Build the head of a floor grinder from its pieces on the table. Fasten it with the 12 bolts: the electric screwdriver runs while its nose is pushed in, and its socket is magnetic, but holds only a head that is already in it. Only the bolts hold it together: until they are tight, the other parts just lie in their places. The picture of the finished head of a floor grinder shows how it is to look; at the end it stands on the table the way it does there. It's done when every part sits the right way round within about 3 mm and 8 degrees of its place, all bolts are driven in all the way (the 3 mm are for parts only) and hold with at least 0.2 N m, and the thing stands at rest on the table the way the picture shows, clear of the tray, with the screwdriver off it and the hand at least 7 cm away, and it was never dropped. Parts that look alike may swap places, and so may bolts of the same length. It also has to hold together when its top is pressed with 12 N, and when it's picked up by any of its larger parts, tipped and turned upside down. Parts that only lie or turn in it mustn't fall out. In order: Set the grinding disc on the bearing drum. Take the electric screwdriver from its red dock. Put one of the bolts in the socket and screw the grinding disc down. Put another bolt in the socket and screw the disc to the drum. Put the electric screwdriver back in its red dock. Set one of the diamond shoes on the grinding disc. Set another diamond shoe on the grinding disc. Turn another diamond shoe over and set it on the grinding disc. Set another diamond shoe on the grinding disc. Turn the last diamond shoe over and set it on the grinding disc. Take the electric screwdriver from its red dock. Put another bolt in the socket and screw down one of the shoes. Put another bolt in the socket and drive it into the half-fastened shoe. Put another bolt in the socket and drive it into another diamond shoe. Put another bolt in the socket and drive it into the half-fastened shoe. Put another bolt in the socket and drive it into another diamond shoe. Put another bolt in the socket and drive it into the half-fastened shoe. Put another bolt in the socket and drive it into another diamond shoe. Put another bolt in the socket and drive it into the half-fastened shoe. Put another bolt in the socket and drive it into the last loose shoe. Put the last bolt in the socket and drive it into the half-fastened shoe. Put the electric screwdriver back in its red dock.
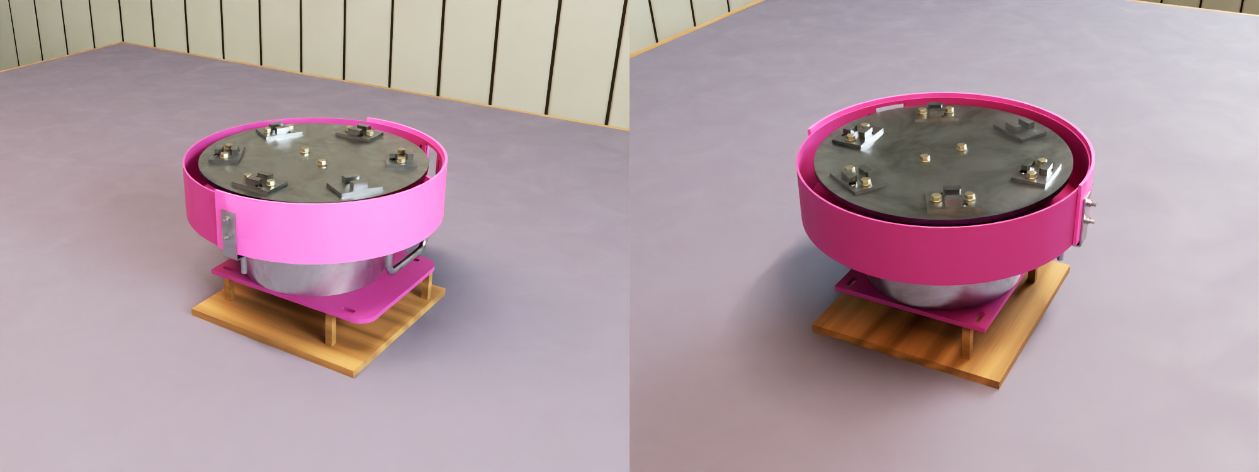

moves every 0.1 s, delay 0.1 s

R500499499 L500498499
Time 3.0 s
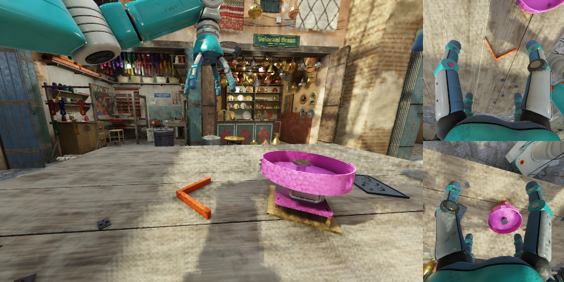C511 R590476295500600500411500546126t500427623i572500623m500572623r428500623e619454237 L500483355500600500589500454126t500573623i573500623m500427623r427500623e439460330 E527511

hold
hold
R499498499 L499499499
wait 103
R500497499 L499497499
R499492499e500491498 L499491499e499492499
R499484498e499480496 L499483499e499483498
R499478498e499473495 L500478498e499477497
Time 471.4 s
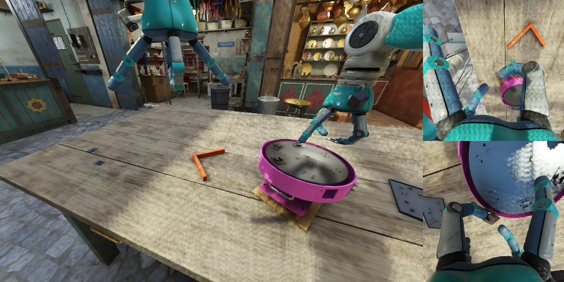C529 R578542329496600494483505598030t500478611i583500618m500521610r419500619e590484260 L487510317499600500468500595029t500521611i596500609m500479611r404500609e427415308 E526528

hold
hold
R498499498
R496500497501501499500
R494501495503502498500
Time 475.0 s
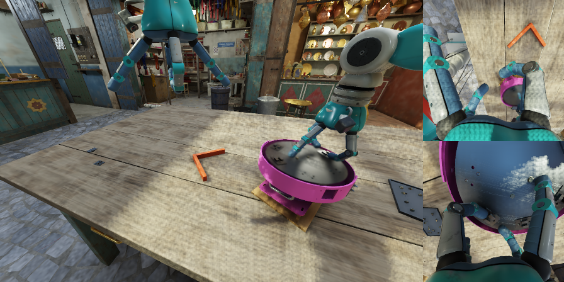C529 R572549325499600503487496599029t500478611i583500618m500521610r419500619e598489255 L487510317499600500468500595029t500521611i596500609m500479611r404500609e427416308 E526528

hold
hold
Ri498500501
hold
hold
hold
hold
hold
Ri497500502
hold
hold
hold
hold
hold
hold
hold
hold
hold
Ri497500502
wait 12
Ri496500502
hold
hold
Ri497500501
hold
hold
R501501499i496500502
R501501500i495500503
R501501500i495500503
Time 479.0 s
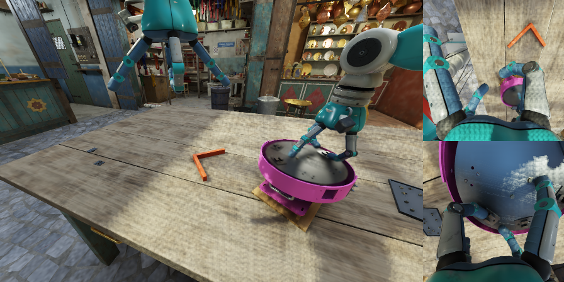C529 R572549325499600503487496599029t500478611i583500617m500521610r419500619e598489255 L487510317499600500468500595029t500521611i596500609m500479611r404500609e427416308 E526528

R500502500i495500503
hold
R499502500
Ri494500504
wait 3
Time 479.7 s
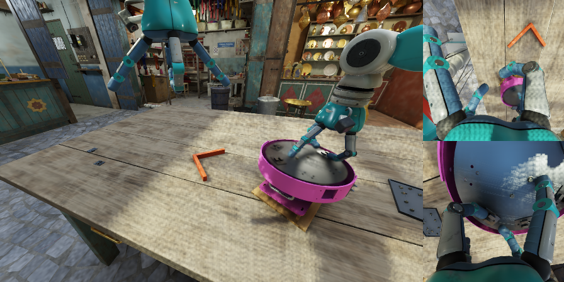C529 R572549325498600503486496599029t500478611i584500618m500521610r419500619e598489256 L487510317499600500468500595029t500521611i596500609m500479611r404500609e427416308 E526528

hold
Ri494500503
hold
hold
Ri494500504
Ri493500504
hold
Ri494500503
Ri493500503
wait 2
Ri493500504
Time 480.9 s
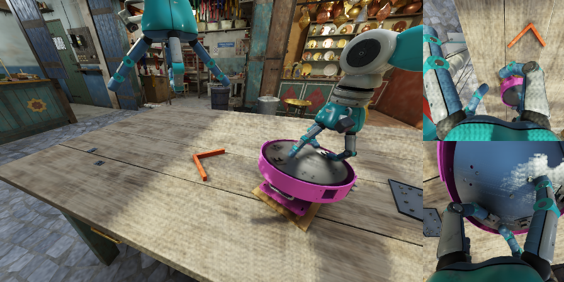C529 R572549325498600503486496599029t500478611i583500618m500521610r419500619e598489256 L487510317499600500468500595029t500521611i596500609m500479611r404500609e427416308 E526528

hold
Ri492500505
Ri493500504
hold
hold
Ri493500504
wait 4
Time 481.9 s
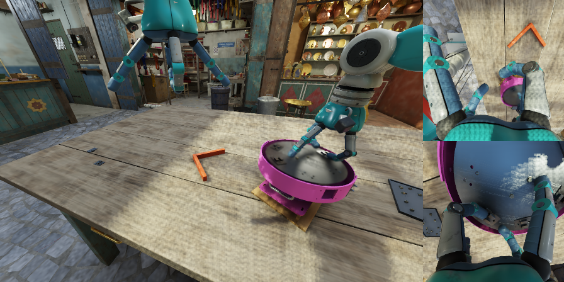C529 R572549325498600503486496599029t500478611i583500618m500521610r419500619e598489256 L487510317499600500468500595029t500521611i596500609m500479611r404500609e427416308 E526528

hold
hold
Ri492500504
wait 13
R501503499
R502503499i493500503
hold
hold
R501502498
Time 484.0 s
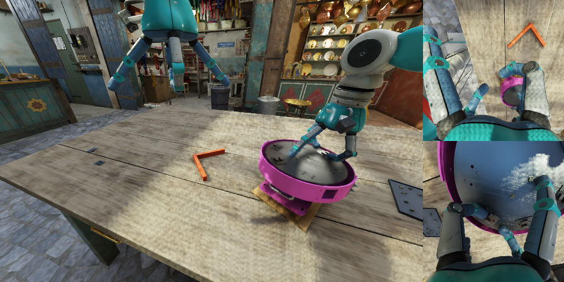C529 R572549325498600504487496599029t500478611i584500617m500521610r419500619e598490255 L487510317499600500468500595029t500521611i596500609m500479611r404500609e427416308 E526528

R501502498i491500505
hold
R501502498
hold
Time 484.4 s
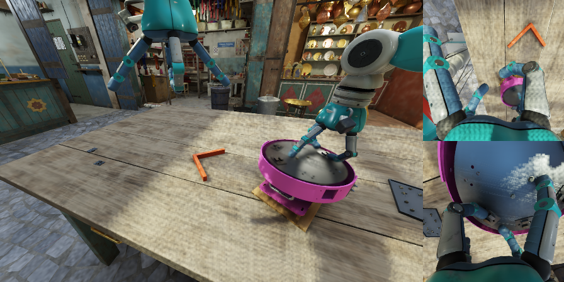C529 R573549325498600504487496599029t500478611i584500617m500521610r419500619e598490255 L487510317499600500468500595029t500521611i596500609m500479611r404500609e427416308 E526528

R501503497
Ri490500506
R501502497 L500498499
Rt500500501
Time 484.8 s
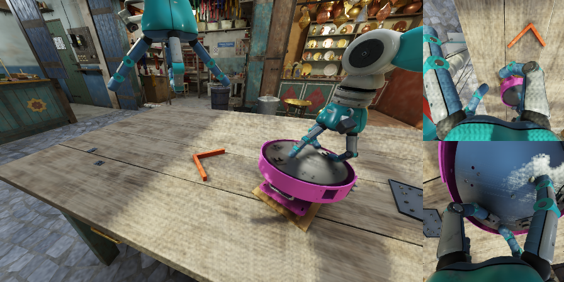C529 R573549325498600504487496599029t500478611i584500617m500521610r419500619e599490255 L487510317499600500468500595029t500521611i596500609m500479611r404500609e427416308 E526528

Ri489500506
Ri490500505
hold
Rt500499500
Ri490500505
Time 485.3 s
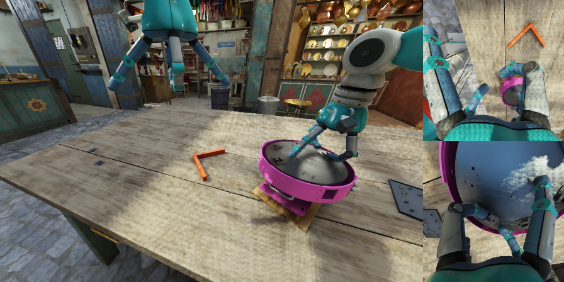C529 R572549324498600504488496599029t500478611i583500618m500521610r419500619e599490255 L487510317499600500468500595029t500521611i596500609m500479611r404500609e427415308 E526528

hold
hold
hold
hold
Ri489500505
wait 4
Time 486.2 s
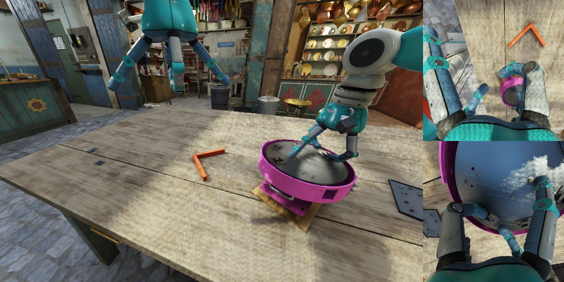C529 R572549324498600504488496599029t500478611i583500618m500521610r419500619e599490255 L487510317499600500468500595029t500521611i596500609m500479611r404500609e428415308 E526528

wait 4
Rt500500499
hold
hold
hold
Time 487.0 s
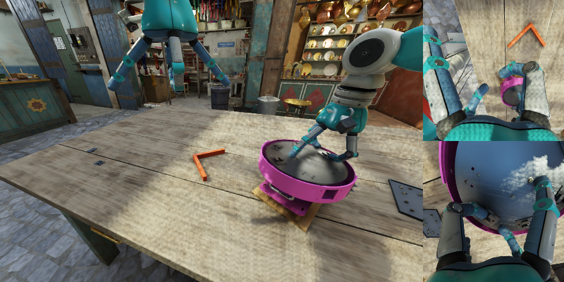C529 R572549324498600504488496599030t500478610i583500618m500521610r419500619e599490255 L487510317499600500468500595029t500521611i596500609m500479611r404500609e428415308 E526528

Ri489500506
Rt500501500
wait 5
Rt500500501
hold
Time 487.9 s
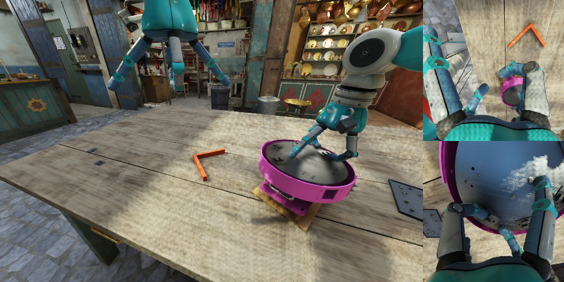C529 R572549324497600504488496599029t500479610i583500618m500521610r419500619e599490255 L487510317499600500468500595029t500521611i596500609m500479611r404500609e427415308 E526528

hold
Rt500499500
Ri489500505
hold
hold
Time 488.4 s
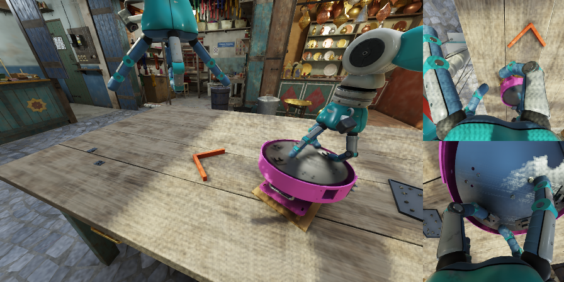C529 R572549324497600504488496599029t500478611i583500618m500521610r419500619e599490255 L487510317499600500468500595029t500521611i596500609m500479611r404500609e427415308 E526528

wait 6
R502503497
hold
R502503496
R502503495t500501500
hold
